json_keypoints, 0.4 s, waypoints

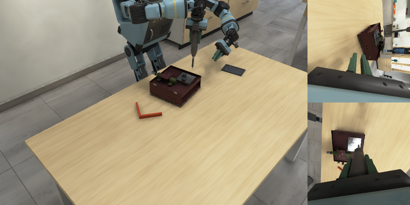R 516 -178 1110, 1 0 -100, 87 49 1, 36. L 504 89 886, 0 -85 -53, -45 -48 75, 13. Base. Camera 1332 -1324 1768, -55 55 -62, 71 70 0
{"right": {"points": [515.5, -177.8, 1230.5, 491.7, -191.4, 1110.3, 540.6, -164.1, 1110.6]}, "left": {"points": [504.7, 190.2, 950.6, 496.9, 81.1, 898.8, 511.6, 96.6, 874.2]}, "base": [0.0, 0.0, 0.000]}

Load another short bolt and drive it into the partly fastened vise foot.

{"right": {"points": [530.5, -228.4, 1220.3, 522.9, -232.8, 1100.2, 540.3, -223.0, 1100.4]}, "left": {"points": [524.4, 213.4, 954.1, 529.5, 121.6, 875.3, 524.2, 145.5, 853.8]}, "base": [0.4, 0.8, 0.000]}
